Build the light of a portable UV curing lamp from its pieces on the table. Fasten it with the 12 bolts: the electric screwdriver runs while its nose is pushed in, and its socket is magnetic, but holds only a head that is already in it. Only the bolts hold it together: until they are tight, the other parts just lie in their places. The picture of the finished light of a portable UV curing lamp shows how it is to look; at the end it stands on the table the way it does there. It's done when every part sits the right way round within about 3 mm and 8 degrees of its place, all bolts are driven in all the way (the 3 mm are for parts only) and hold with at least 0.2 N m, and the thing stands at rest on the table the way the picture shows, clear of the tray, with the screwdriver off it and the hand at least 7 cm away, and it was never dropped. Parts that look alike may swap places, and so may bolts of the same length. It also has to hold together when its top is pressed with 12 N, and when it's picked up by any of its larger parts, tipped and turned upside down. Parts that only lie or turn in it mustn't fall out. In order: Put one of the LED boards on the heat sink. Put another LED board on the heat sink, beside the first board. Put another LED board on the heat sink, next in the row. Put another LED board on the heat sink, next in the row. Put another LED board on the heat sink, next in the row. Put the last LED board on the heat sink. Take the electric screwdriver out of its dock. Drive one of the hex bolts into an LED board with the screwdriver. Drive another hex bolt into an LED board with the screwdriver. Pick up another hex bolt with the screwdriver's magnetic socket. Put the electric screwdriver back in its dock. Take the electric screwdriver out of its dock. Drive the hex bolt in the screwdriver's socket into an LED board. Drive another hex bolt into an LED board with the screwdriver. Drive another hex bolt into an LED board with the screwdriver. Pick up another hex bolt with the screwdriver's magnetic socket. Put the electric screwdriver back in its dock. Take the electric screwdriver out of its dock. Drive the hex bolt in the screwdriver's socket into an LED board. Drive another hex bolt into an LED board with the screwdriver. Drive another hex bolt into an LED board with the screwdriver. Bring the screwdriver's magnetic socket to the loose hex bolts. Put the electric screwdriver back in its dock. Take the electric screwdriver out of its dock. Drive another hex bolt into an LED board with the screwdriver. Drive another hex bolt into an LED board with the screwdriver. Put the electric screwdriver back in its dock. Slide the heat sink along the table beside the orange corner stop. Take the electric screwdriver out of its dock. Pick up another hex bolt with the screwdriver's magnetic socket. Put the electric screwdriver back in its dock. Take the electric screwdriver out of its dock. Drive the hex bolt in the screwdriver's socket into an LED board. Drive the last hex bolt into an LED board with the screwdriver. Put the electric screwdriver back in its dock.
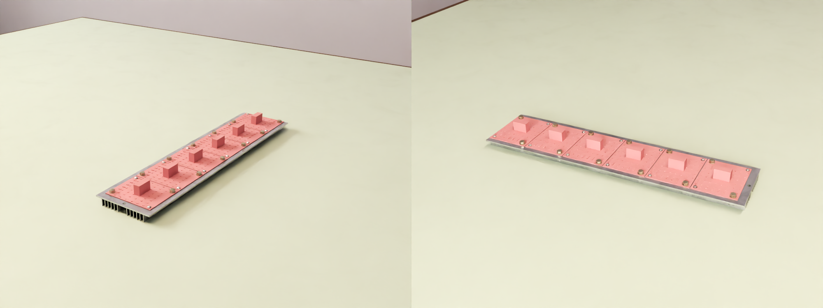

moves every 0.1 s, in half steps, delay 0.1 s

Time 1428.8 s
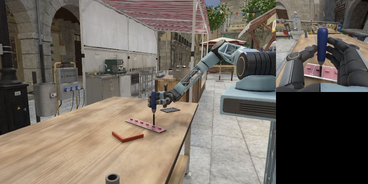C509 R527561533440500420420501560025t500474675i530523678m500523677r470523677e650479584

hold
hold
hold
hold
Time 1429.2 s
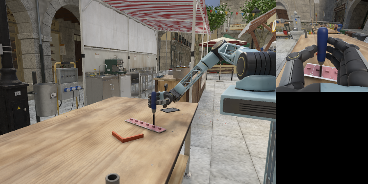C509 R527561533440500420420501560025t500474675i530523678m500523677r470523677e650480584

hold
hold
R500506500
hold
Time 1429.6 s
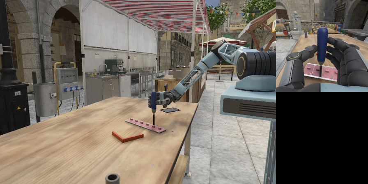C509 R527561533440500420420501560025t500474675i530523678m500523677r470523677e650480584

hold
hold
hold
hold
